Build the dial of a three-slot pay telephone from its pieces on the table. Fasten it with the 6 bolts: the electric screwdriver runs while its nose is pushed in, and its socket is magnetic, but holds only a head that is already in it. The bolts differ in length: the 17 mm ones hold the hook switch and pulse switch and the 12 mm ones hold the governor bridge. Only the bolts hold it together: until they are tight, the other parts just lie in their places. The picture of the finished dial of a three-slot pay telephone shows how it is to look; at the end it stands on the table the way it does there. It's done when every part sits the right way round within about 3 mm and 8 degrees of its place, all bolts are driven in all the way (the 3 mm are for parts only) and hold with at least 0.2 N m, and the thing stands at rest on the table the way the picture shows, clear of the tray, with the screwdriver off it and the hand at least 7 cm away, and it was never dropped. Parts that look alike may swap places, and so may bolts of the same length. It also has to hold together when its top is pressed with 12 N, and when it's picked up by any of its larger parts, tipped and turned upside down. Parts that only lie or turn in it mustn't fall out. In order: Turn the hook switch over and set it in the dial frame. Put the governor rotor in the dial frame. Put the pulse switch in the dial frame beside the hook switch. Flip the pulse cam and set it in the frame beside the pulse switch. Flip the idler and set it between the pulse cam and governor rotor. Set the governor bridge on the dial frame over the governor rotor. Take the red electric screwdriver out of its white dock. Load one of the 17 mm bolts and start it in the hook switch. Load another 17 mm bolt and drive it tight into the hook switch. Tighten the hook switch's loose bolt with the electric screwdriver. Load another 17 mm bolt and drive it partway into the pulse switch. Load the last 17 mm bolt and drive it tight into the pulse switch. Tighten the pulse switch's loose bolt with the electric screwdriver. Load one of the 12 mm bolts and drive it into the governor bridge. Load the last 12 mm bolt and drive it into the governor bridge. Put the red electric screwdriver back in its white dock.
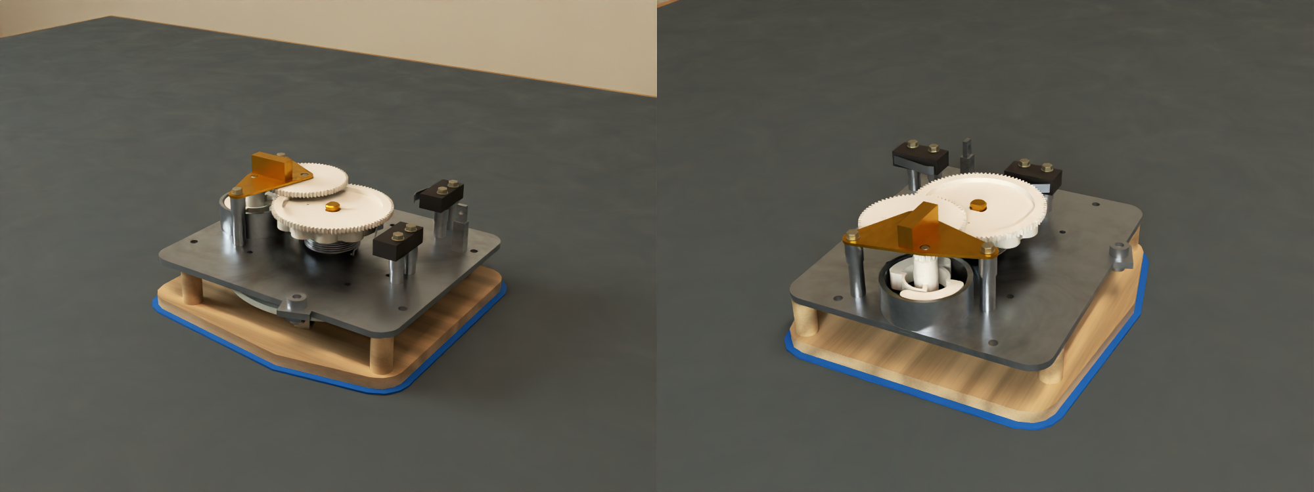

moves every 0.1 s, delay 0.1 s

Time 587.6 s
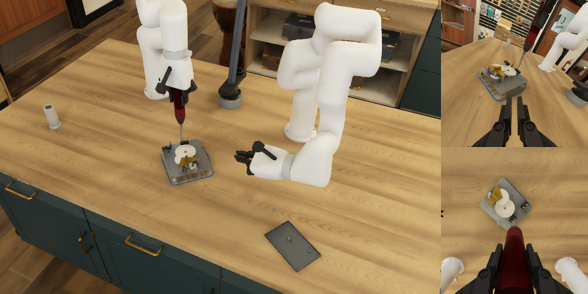C543 R466682508499600498410500543036e436603610 L517715474415521549541465584008e582613500

R501501500
R500502500
R499502500
R500499500
hold
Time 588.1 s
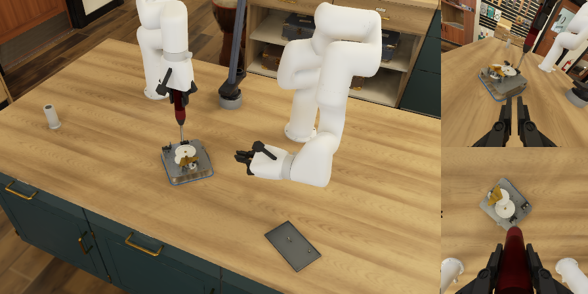C543 R466683508499600498410500543036e436603610 L517715474415521549541465584008e582613500

hold
hold
hold
hold
hold
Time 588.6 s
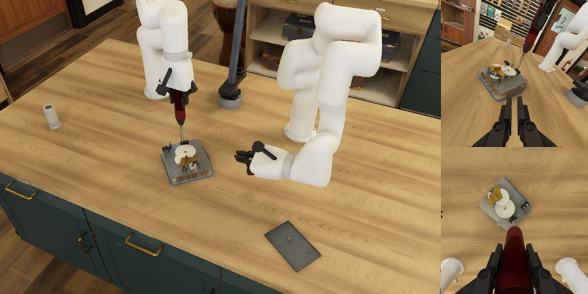C543 R467683508499600498410500543036e436603610 L517715474415521549541465584008e582613500

hold
hold
hold
hold
hold
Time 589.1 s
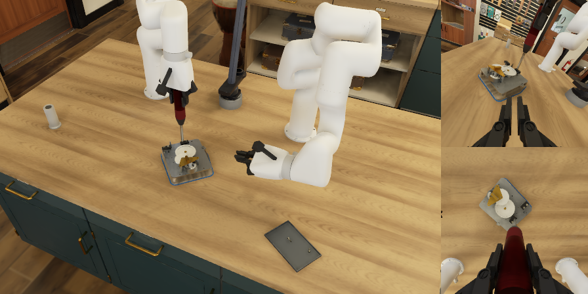C543 R467683508499600498410500543036e436603610 L517715474415521549541465584008e582613500

hold
hold
hold
hold
hold
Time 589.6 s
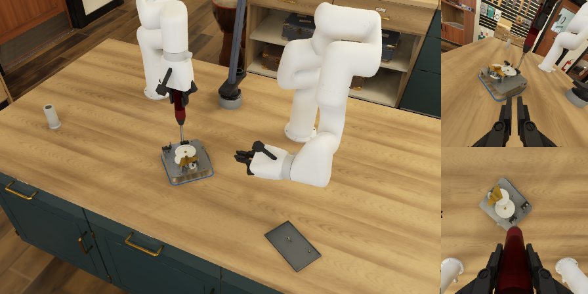C543 R467683508499600498410500543036e436603610 L517715474415521549541465584008e582613500

hold
hold
hold
hold
hold
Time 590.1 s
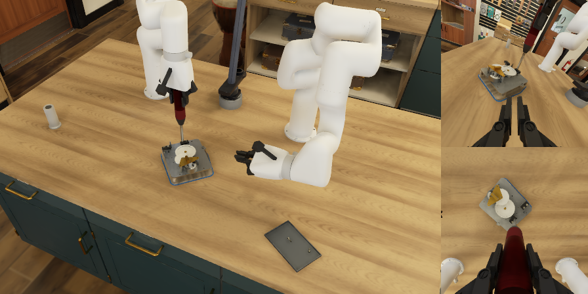C543 R467683508499600498410500543036e436603610 L517715474415521549541465584008e582613500

hold
hold
hold
hold
hold
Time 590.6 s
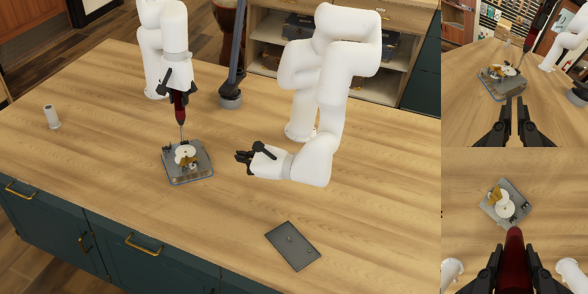C543 R467683508499600498410500543036e436603610 L517715474415521549541465584008e582613500

hold
hold
hold
hold
hold
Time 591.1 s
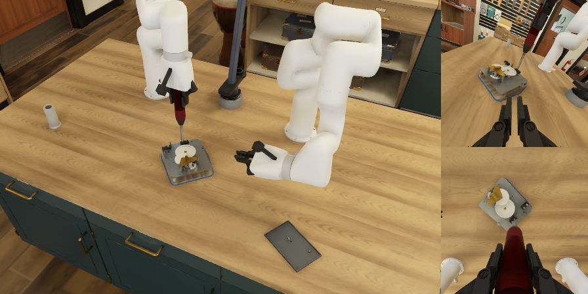C543 R467683508499600498410500543036e436603610 L517715474415521549541465584008e582613500

hold
hold
hold
hold
hold
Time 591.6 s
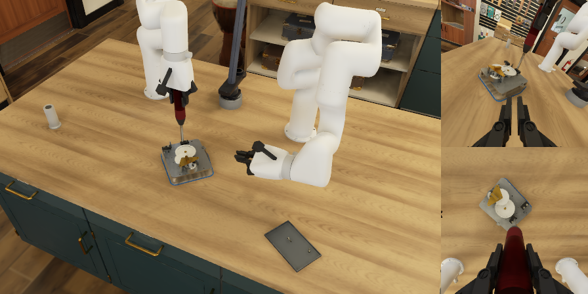C543 R467683508499600498410500543036e436603610 L517715474415521549541465584008e582613500

hold
hold
hold
hold
R499499500
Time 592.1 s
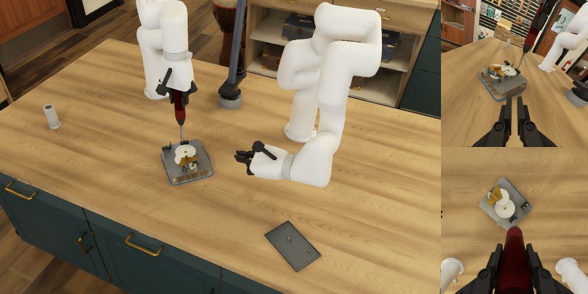C543 R467683508499600498410500543036e436603610 L517715474415521549541465584008e582613500

R498500501
hold
R500500500
hold
R501500500
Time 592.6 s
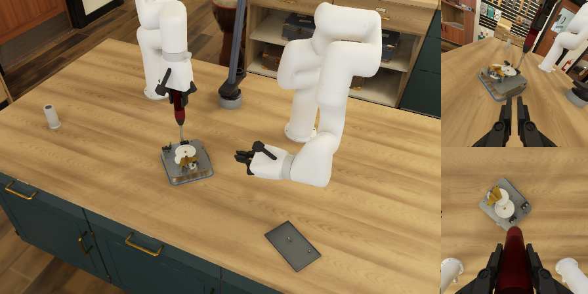C543 R466683508499600498410500543036e436603610 L517715474415521549541465584008e582613500

hold
R500500501
R500501501
R499501501
hold
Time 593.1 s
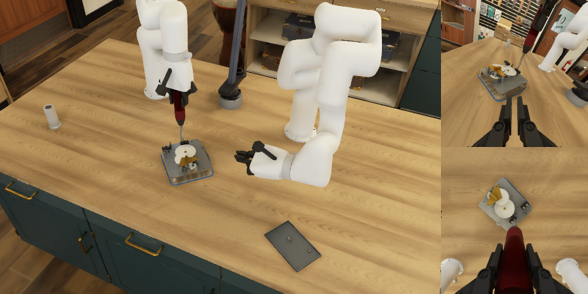C543 R466684508499600498410500543036e436603610 L517715474415521549541465584008e582613500

hold
R499501500
hold
R499500499
R500500499
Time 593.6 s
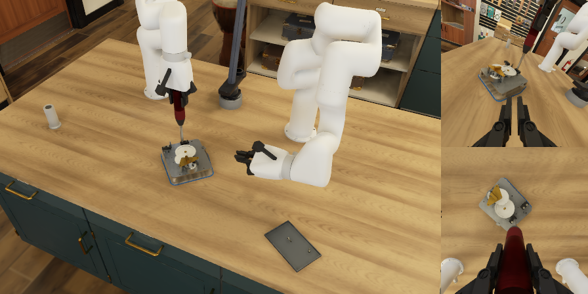C543 R466684508499600498410500543036e436603610 L517715474415521549541465584008e582613500

hold
R501500501
hold
hold
hold
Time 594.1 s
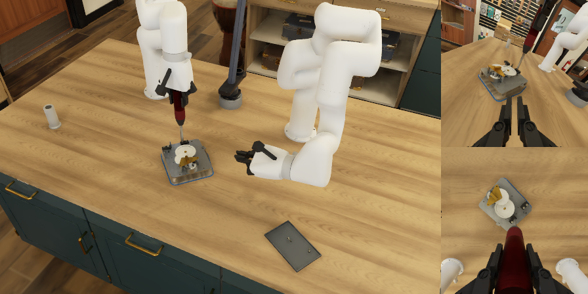C543 R466684508499600498410500543036e436603610 L517715474415521549541465584008e582613500

hold
hold
hold
hold
hold
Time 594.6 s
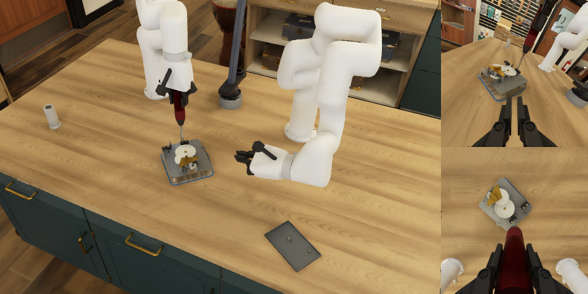C543 R466684508499600498410500543036e436603610 L517715474415521549541465584008e582613500

hold
R500501500
R500503500
R499504500
R499504501
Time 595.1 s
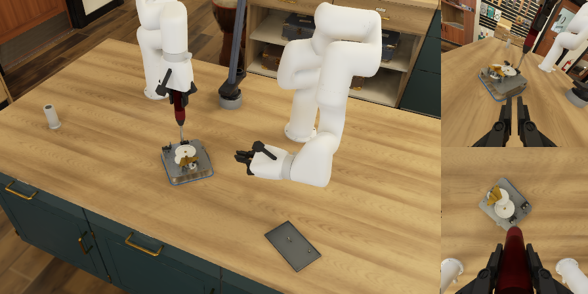C543 R466684508499600498410500543036e436603610 L517715474415521549541465584008e582613500

R499504501
R500504501
R500505500
hold
hold
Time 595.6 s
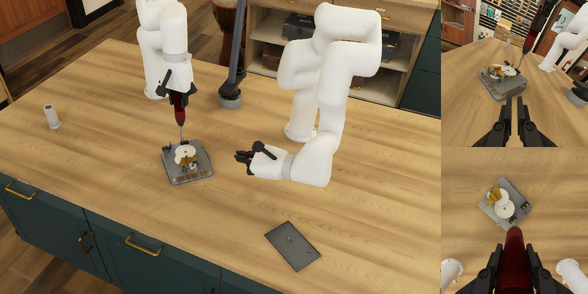C543 R466684508499600498410500543036e436603610 L517715474415521549541465584008e582613500

hold
R499505501
hold
hold
hold
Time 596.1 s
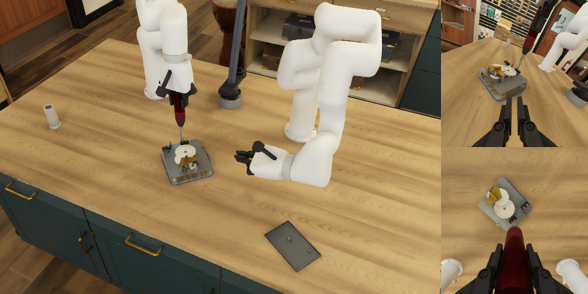C543 R466685508499600498410500543036e436603610 L517715474415521549541465584008e582613500

R500505501
hold
hold
hold
R499505501
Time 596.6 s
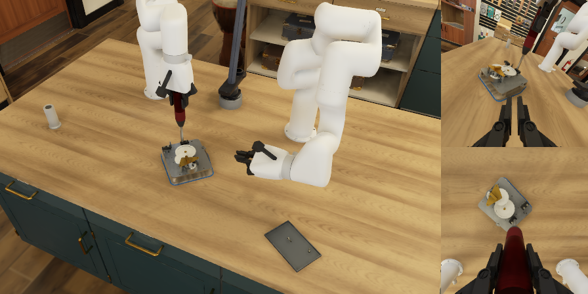C543 R466685508499600498410500543036e436603609 L517715474415521549541465584008e582613500

hold
hold
hold
R500505501
hold
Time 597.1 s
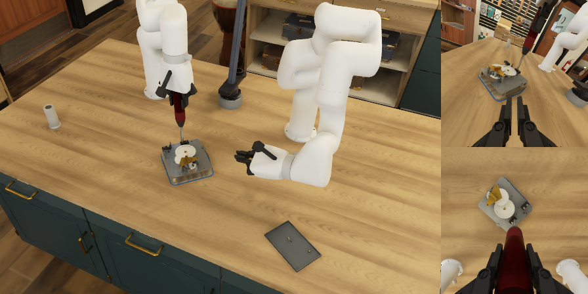C543 R466685508499600498410500543036e436603609 L517715474415521549541465584008e582613500

hold
R499505501
hold
hold
hold
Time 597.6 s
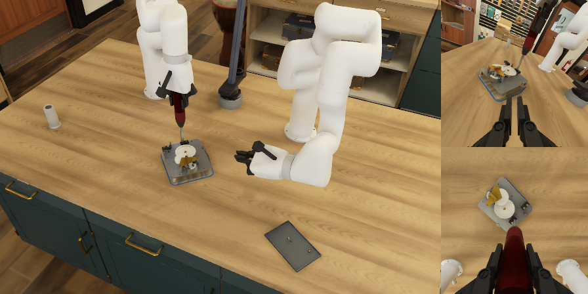C543 R466685508499600498410500543036e436603609 L517715474415521549541465584008e582613500

R500505501
hold
hold
hold
R499505500
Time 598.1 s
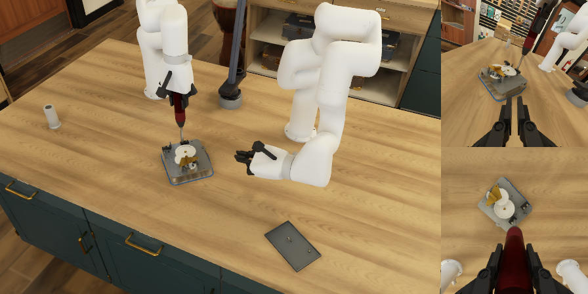C543 R466686508499600498410500543036e436603609 L517715474415521549541465584008e582613500

hold
hold
hold
hold
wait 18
R499504501 L502500499
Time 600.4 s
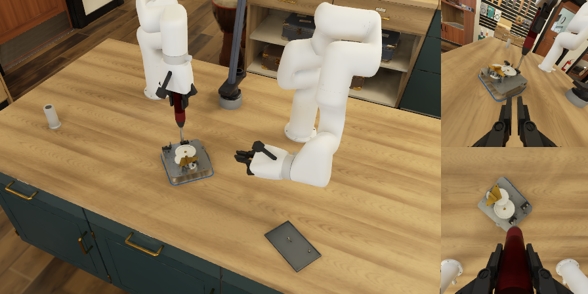C543 R466686508499600498410500543036e436603609 L517715474415521549541465584008e582613500

R499503501 L508499496
R499499501 L514498489497500499500
R500494502 L517498480493501496500
R500488501 L516500474487502492500
R500480500 L514504469480503488500
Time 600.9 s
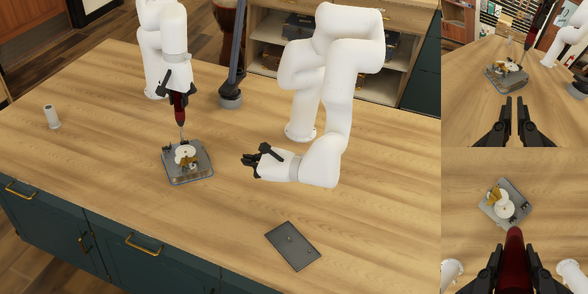C543 R466684508499600497410501543036e436603610 L523714468417528548540469586008e583613501

R503475493501500499500 L511507465476504485500
R509477484501500496500 L511507463474506483500
R515480474502499494500 L513507461473507481500
R521484465503499491500 L514507462475508481500
R527488459504499489500 L516508461475510480500
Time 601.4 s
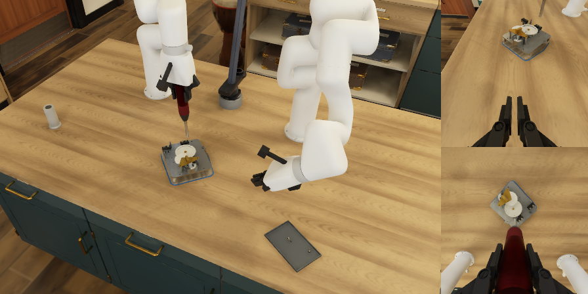C543 R471673500505600501410505543036e436603604 L530718449436569533544498590008e580608509

R530491457504499489500 L518507460476511479500
R532490458503499489500 L520506462478512478500
R532490459503499488500 L523507462478513477500
R527492464502499489500 L524507463480513477500
R522496471501499492500 L526507465482513477500
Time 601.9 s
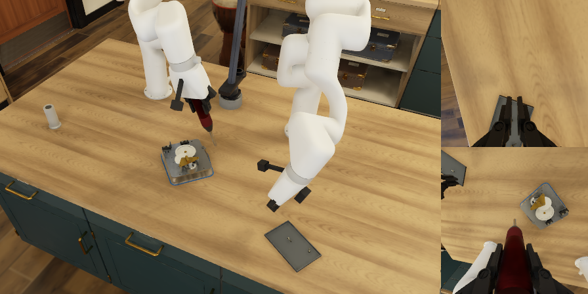C543 R487669478526596509412520542036e436611575 L541722427473596508566512574008e577608511

R517500480501500494500 L526507466484513477500
R509503491 L522509471487511479500
R502502496 L517513478490509483500
L511516486494505489500
R500498500 L505518495497502495500
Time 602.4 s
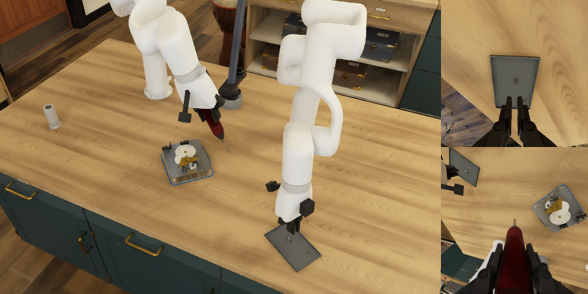C543 R493671470533594510413526542036e437618564 L553726411508599486582502557008e573610506

R500498500 L502515500
L502509501
hold
L500501500
hold
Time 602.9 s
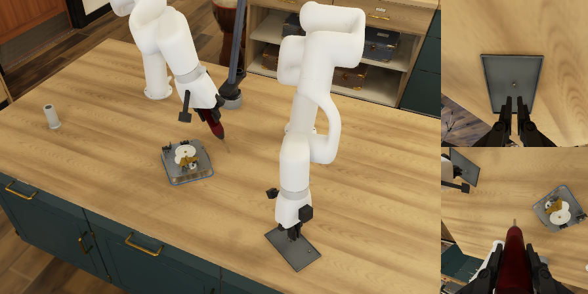C543 R493670470532594510413526542036e437618564 L554732411510598484583501556008e572613502

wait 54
L500501500
L500503500
L500505500
L500505499
L500506499
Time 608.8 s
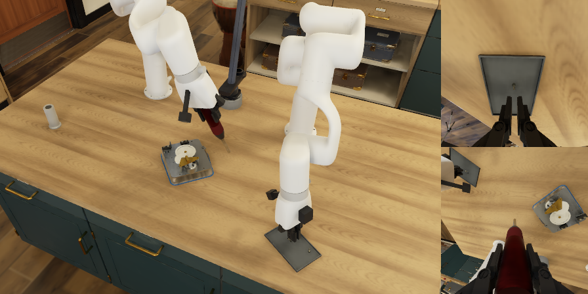C543 R493670470532594510413526542036e437618564 L554733411510598484583501556008e572613501

L500506500
L500506500
L499505500
L499505500
L499505500
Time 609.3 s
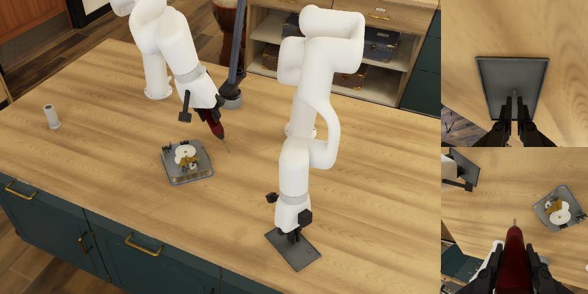C543 R493670470532594510413526542036e437618565 L553736410510598484583501556008e571614499

L500505500
L500503500
L500503501
L500503501
L500503501
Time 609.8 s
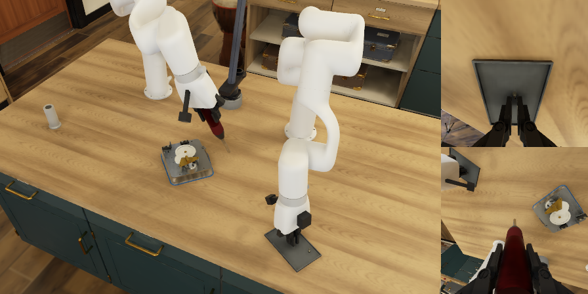C543 R493670470532594510413526542036e437618564 L553739411510598484583501556008e571615498

L500502500
L500503500
L500500500
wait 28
L500500500500500500492
hold
hold
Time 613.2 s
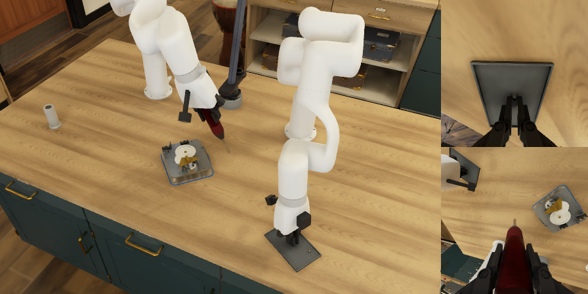C543 R493670470532594510413526542036e437618564 L553739411510598484583501556008e571615498

hold
hold
hold
L500499500
L500496500
